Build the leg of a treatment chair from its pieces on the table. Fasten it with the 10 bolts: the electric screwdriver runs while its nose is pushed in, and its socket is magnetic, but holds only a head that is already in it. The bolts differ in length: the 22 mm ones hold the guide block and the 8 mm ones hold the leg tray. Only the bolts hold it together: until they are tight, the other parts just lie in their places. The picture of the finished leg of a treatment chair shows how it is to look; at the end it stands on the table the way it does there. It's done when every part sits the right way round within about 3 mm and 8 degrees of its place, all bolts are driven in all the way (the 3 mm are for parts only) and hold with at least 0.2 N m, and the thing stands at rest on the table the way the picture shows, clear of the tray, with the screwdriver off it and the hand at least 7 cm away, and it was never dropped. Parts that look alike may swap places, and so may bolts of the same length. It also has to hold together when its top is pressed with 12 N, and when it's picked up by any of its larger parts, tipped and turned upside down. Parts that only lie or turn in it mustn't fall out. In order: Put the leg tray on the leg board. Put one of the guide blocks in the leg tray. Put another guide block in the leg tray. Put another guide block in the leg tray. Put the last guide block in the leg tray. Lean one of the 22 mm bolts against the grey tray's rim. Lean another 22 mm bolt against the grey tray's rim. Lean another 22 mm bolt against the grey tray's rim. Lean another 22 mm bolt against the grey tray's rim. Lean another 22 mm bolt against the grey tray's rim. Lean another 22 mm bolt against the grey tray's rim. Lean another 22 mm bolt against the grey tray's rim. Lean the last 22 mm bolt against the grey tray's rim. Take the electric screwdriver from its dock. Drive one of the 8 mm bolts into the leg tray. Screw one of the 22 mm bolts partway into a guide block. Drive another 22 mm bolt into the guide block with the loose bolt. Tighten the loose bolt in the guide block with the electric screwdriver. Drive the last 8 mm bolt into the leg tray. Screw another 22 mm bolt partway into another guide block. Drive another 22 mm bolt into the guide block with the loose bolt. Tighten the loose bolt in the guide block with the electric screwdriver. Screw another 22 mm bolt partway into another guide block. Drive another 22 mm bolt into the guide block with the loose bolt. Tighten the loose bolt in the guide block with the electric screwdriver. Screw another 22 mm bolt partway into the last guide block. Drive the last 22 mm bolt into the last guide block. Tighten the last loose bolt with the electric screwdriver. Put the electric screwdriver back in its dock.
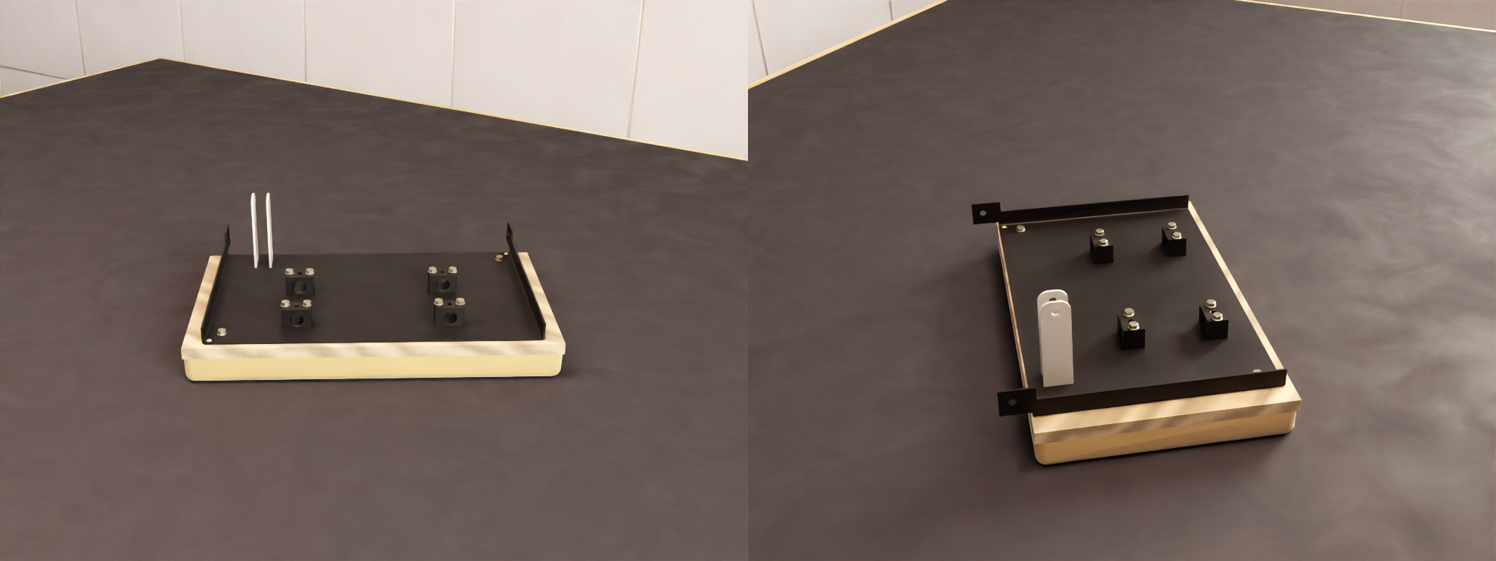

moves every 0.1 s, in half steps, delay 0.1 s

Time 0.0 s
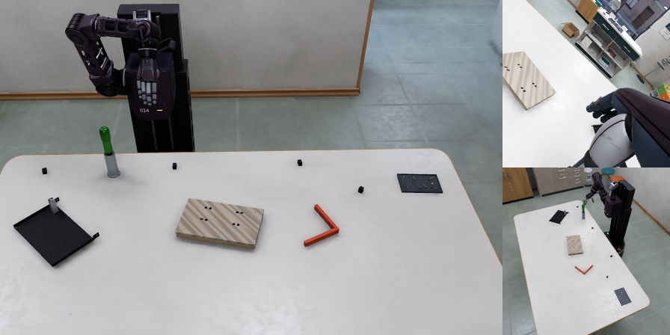C541 R419744618502600499504499400081t513490603i518589604m503590605r489590602l476588586e359710665

R503500501
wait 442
R500496500
R500488500e500488500
R503476501e500476500
R503466501e500462500
R503458501e500454500
R502448499e500446500
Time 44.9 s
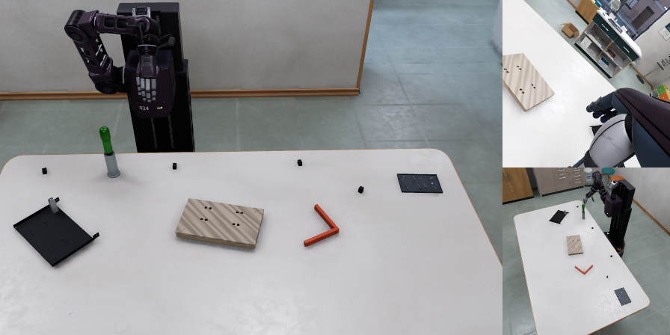C541 R419741618502600499504499400081t513490603i518589604m503590605r489590602l476588586e359706665

R503438501e500438500
R501432502e499430498
R501426502e497420499
R503422501e496408495
R502418499e495396493
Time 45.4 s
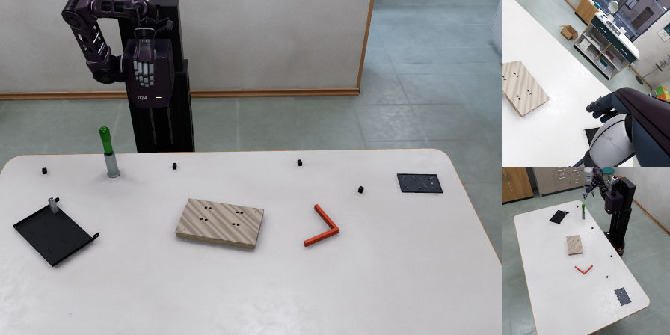C541 R419725618502600499504499400081t513490603i518589604m503590605r489590602l476588586e359693666

R503416501e492386486
R503416501e488378479
R503418501e484370474
R504422500e480364465
R504426500e478360459
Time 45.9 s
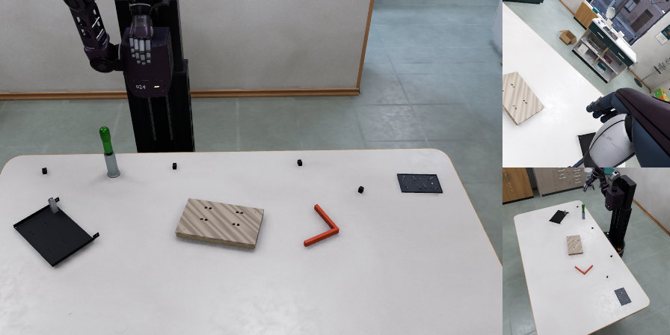C541 R419705618504600498505498400081t513490603i518589604m503590605r489590602l476588586e361679670

R504432500e474360454
R503440501e470362451
R503448501e469366448
R503460501e469374448
R504470500e469386448
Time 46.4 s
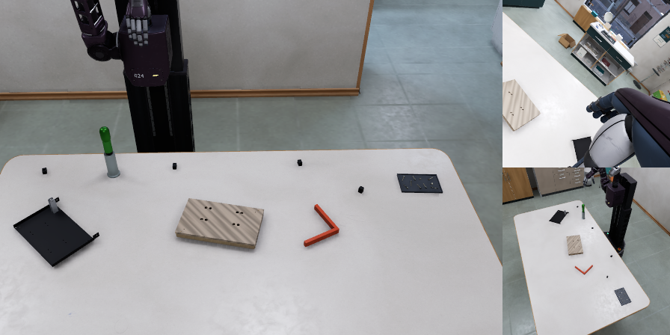C541 R419690618504600498506497400081t513490603i518589604m503590605r489590602l476588586e362666671

R504480500e472402451
Re476422456
Re480438465
Re485454474
hold
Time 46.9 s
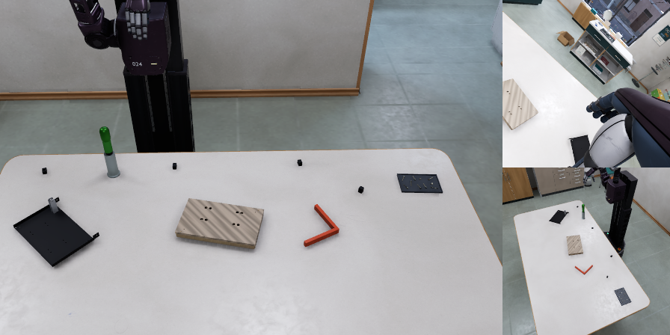C541 R419686618502600499504499400081t513490603i518589604m503590605r489590602l476588586e360656667

hold
hold
R503498501 B499498502
B496489509
B491477520
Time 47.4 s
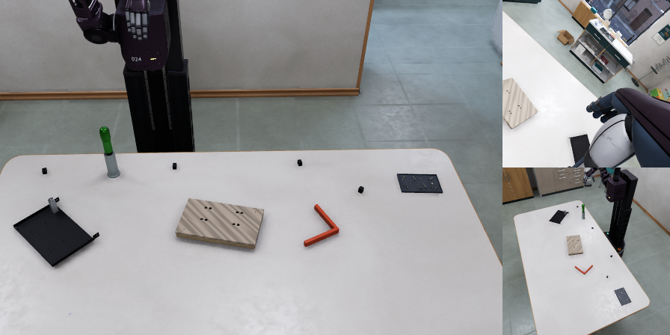C541 R419686618502600499504499400081t513490603i518589604m503590605r489590602l476588586e358652665

B487464531
B483453540
B481445547
B479440551
B480439552
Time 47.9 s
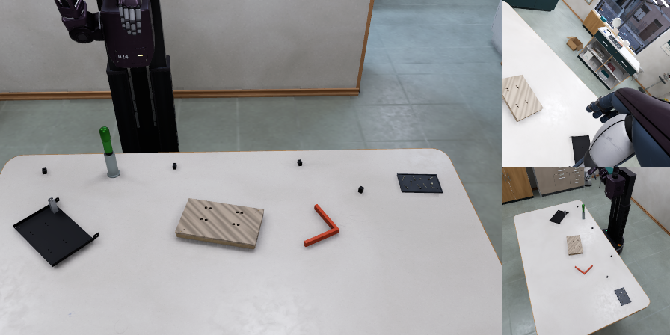C541 R411686627502600499516499401081t513490603i518589604m503590605r489590602l476588586e345652666

B480441551
B482446546
B484455538
B488466530
B492478519
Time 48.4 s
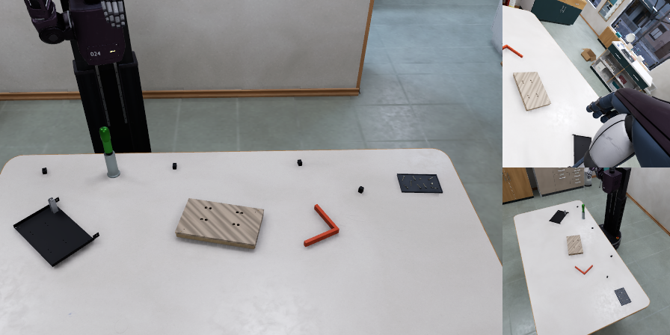C541 R395686637503600500532499405081t513490603i518589604m503590605r489590602l476588586e324652665

B496489509
B496488510
B493477520
B489464531
B488461533
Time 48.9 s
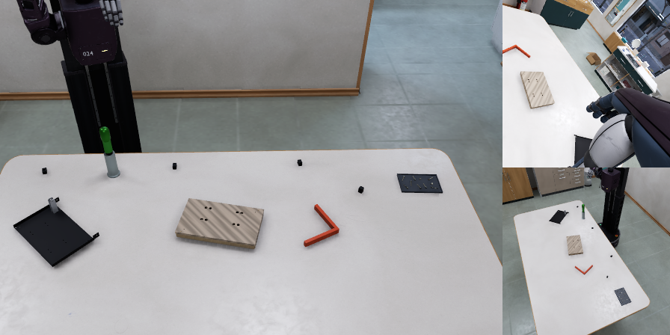C541 R393687640501600500538499408081t513490603i518589604m503590605r489590602l476588586e318652663

B489467528
B494481516
hold
hold
hold
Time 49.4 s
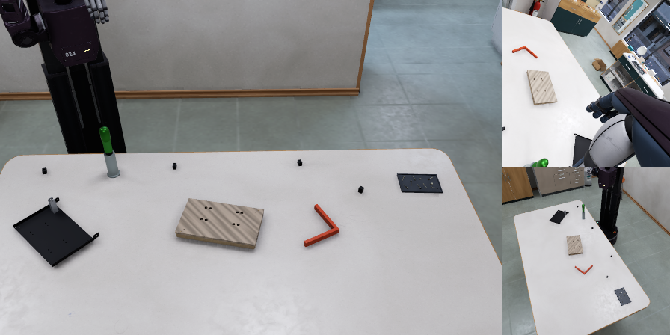C541 R382686642503600500545499411081t513490603i518589604m503590605r489590602l476588586e309652660

hold
hold
hold
hold
hold
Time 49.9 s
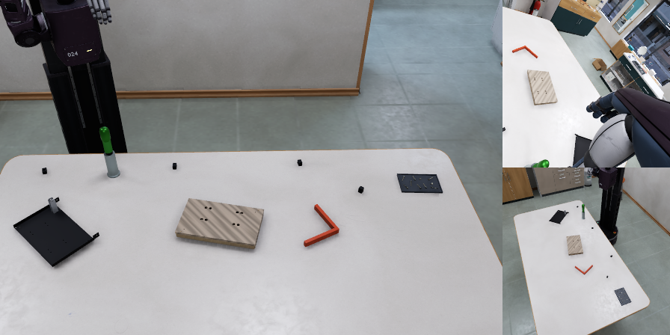C541 R383686642502600500545499411081t513490603i518589604m503590605r489590602l476588586e309652660

hold
hold
hold
hold
Rm500499500
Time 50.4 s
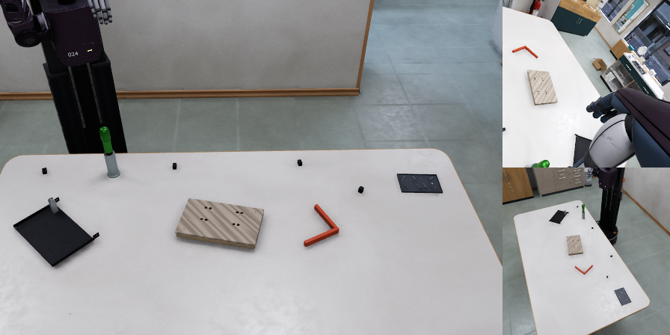C541 R383686642502600500545499411081t513490603i518589604m503590605r489590602l476588586e309652660

Ri498500500m500484499r500491501l500498501
Ri496500500m500463488r500464495l502480506
Ri496500500m501452468r502446473l505455497
Ri497500500m502463463r502455456l506448474
Rm502482472l504465460
hold
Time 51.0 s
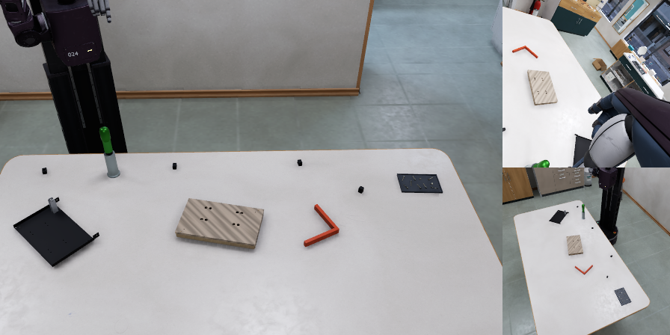C541 R383686642502600500545499411063t513490603i514589604m504541578r491537579l480545584e309652660

Rm500498494l500499486
Rm500500496r500500498l501500498
Rr500500498l500500498
Rm500501498
Rr500500498
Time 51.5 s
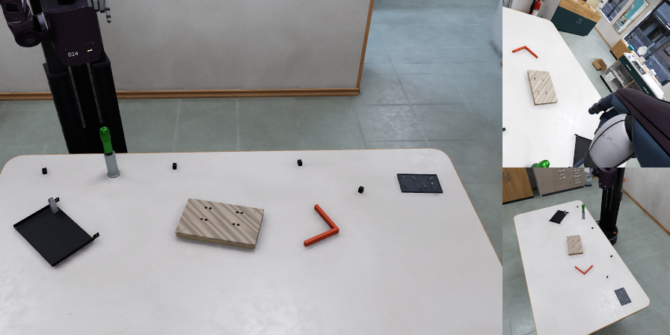C541 R383686642502600500545499411061t513489603i513589604m505536563r491533558l482532552e309652660

Rr500500498
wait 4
R495492493499500496500e489496504
R487488484497500493500
R471514464497500486500
R457552450494498479500e420514467
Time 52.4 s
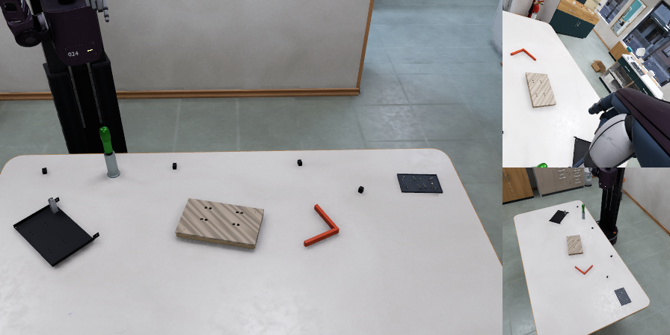C541 R383685641504600499545497411061t513489603i513589604m505537562r491533556l482533550e307652660

R450582442492498475500e408526452
R451592446492498475500t500504501i500496501e416546432
R454596449493498477500t500512501i500489501e424566414
R456598448491498476500t500511501i500487501
R456598446490500474500t500513500i500487500
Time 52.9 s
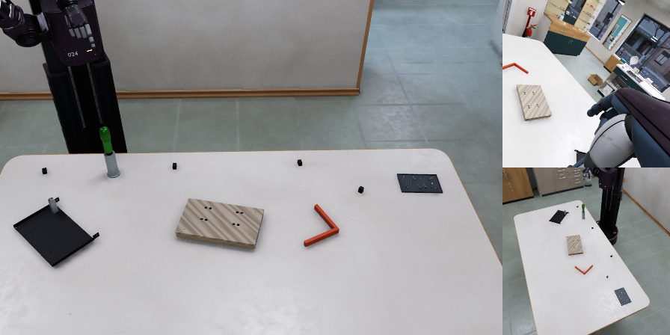C541 R371706626525597493545482412050t513496605i513581605m505537562r491533556l482533550e288660647

R454598449490498474500t500511500i500487500
R456598448490496474500t500513500i500487500
R457596446490496474500t500513500i500488500
R460596442491496476500t500508499i500493499r500501499l501500499
R464594441489496477500t501519496i501482496m500500497r500500498l501500498
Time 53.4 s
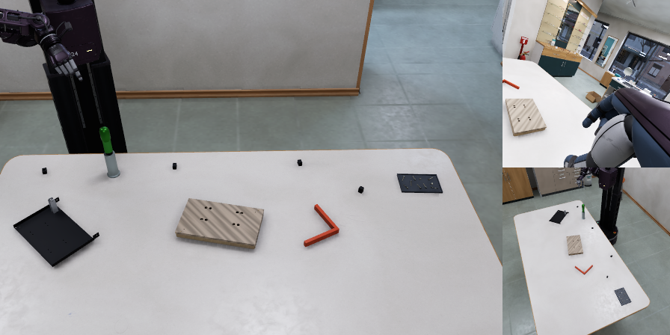C541 R361730612546588487541466415023t513514605i513562605m505537562r491533556l482532550e270680633

R465592443489494478500t503531490i504471489r500500497
R463590444488494481500t503532488i504470487l501500498
R460590442490492485500t499490503i499512504m500500502r500500501l500500501
R462592442491492488500
R462592442492490495500m500500502
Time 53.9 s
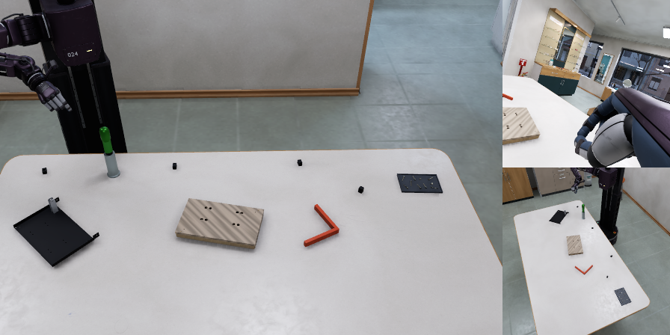C541 R353752598560578483539453421000t514531602i515547602m505537561r492533554l482533549e256709628

R461592444493490498500m500500501
R461592444495488504500
R461594444497486508500
R465594443499484513500
R467594442500484517500
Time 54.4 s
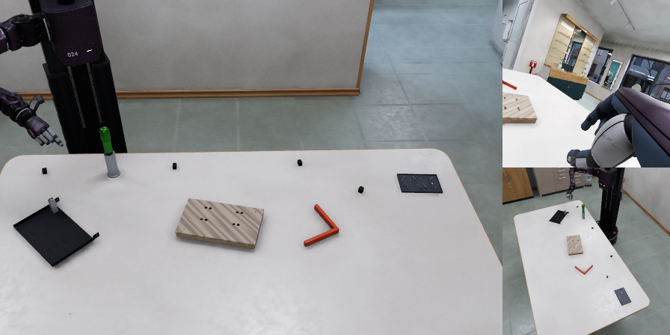C541 R343775583561578486548450427017t513519605i513560606m505537562r492533555l482533550e250724630

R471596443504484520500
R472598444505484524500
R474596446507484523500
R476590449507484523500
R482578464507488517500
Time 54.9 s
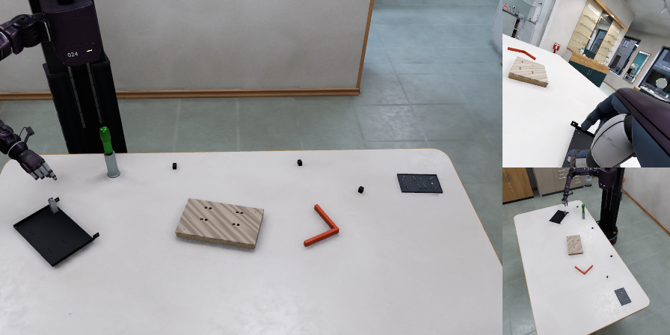C541 R335799570547588498565463434017t513518605i513560606m505537562r492533555l482533550e257734626

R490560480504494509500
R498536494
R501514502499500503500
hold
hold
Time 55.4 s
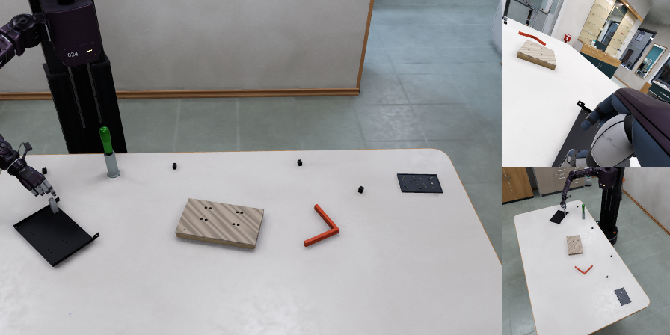C541 R333810566542591502570469436017t513518605i513560606m505537562r492533555l482533550e263741624

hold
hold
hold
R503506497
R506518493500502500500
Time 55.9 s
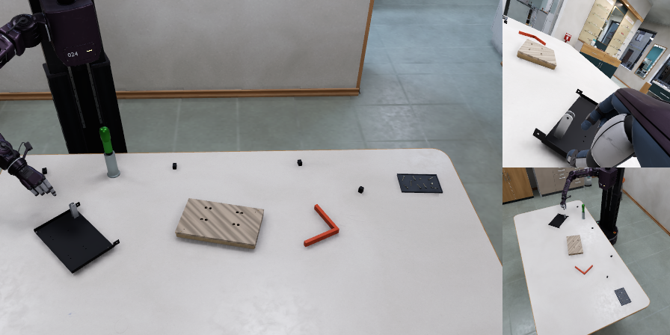C541 R333810566541591502570469436017t513518605i513560606m505537562r492533555l482533550e263741624

R506528493
R503528497
R500526500
R499526503
R501526504
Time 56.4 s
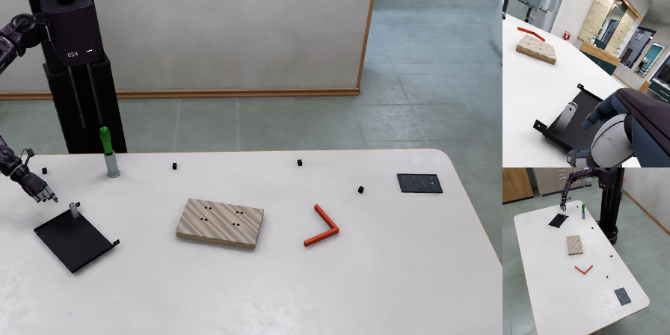C541 R334816565541591502570470435017t513518605i513560606m505537562r492533555l482533550e266746623

R501526502
R503526501
R503526501e510530509
R503526503498500501500
R499524503
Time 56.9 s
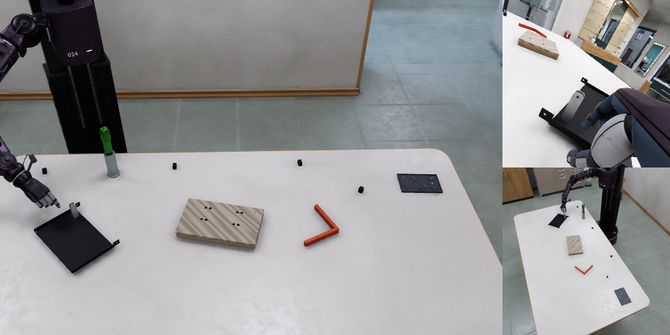C541 R334823565541591502570469435017t513518605i513560606m505537562r492533555l482533550e269752625

R499518503
R501508502
hold
Rt500503500i500497500
Rt500506500i500494500
hold
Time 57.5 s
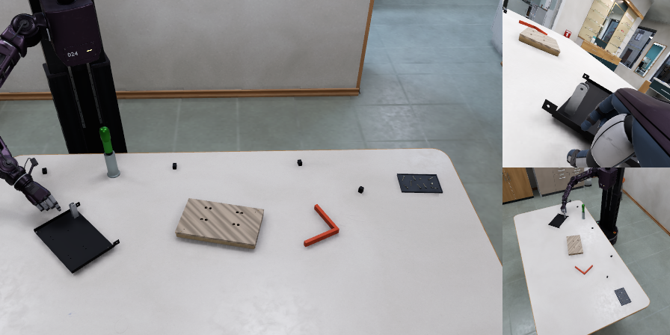C541 R334826565541591501570469435015t513520605i513558606m505537562r492533555l482533550e270755626

Rt500504499i500496499
Rt500506498i500494498m500500498r500501498l500501498
Rt500506498i500494498m500500497r500500497l500500498
Rt500505499
Rm500500497r500500498l501500498
Ri500499500m500500497r500500498
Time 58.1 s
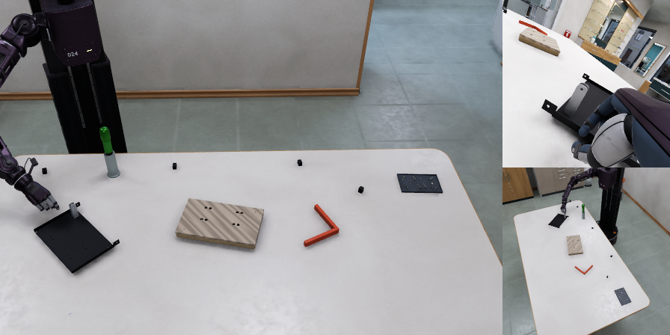C541 R334826565541591501570469435001t513529603i513549604m505537560r492533553l482533548e270755626

Rl501501498
Rt500501500i500499500m500500498r500501498
Rl500501499
Ri500499500m500500499
Rt500501500i500499500r500501499
hold
Rt500501500i500499500
Rt500501500
Ri500499500
Rt500501500
Ri500499500
Rt500501500
Ri500499500
Rt500501500
Rt500501500i500499500
hold
Rt500501500i500499500
Ri500498500
Rt500502500
hold
Ri500498499
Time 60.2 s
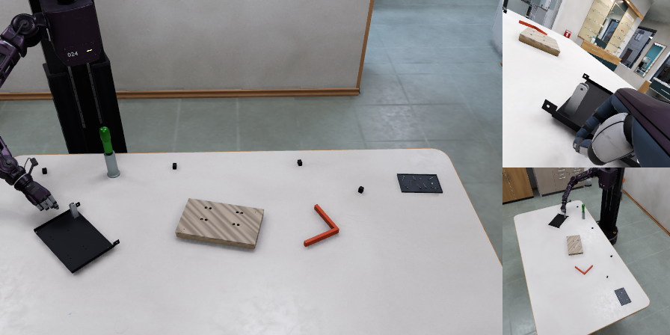C541 R334826565541591501570469435000t513534603i514544604m505537556r492535550l482534545e270755626

Rt500503499i500497499
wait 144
R503494501t501506498i501494498
R504474500t502516493i503484492
R512450498t504527486i506474484m500500499l500500499
R537432490500502500500t504530482i506472480m500500498r500501498
R563426484t505528483i506473481r500500498
R582432479500504500500t505518490i503482489m500500501r499500500
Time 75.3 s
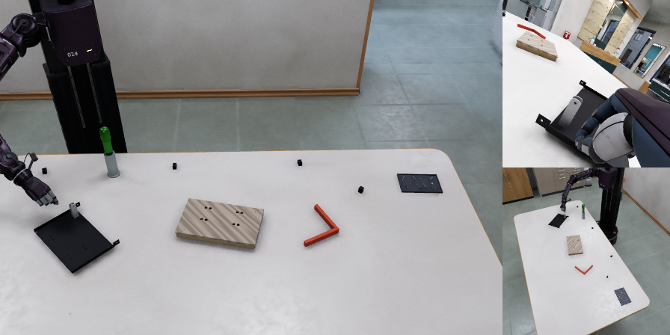C541 R336818564541591501570469435000t510537602i515542604m505537555r492535549l482534545e269749623

R584446478500504500500t505490503i498511504m500500504r500499504l500500502
R564480483500504500500t502473507i496529509l500499503
R539508489t502474507i496528508m500499507r500498504
R516518498t503476506i497526507m500500505r500498503
Rt504487502i498514502m500500502r500499503l500500501
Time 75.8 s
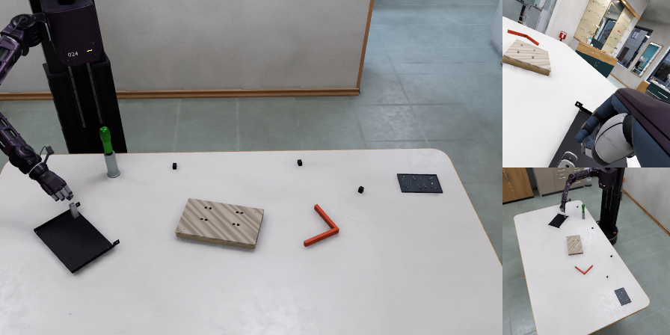C541 R352810559541591500568469433000t508531602i514546603m505537559r492534552l482533547e281742617

Rm500500501l500500501
Rl500500501
Rr500501501l501499502
hold
R497502503
R490510506500502500500l500500501
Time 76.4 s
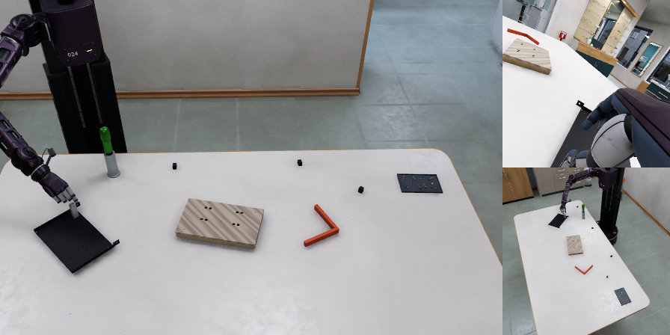C541 R353811559541591500568469433017t512519604i513560605m506536562r492534556l482532549e282743617

R484518508
R488522507
R495524504
R500526504
R501526504
